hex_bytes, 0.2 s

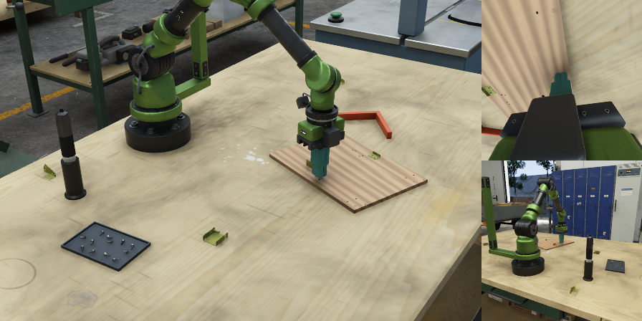R 162 708 1237, 0 100 0, -84 0 -55, 0. Camera 1503, -1 48 88, 100 2 0

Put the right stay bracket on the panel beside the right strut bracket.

7E17FE842800800800FF3
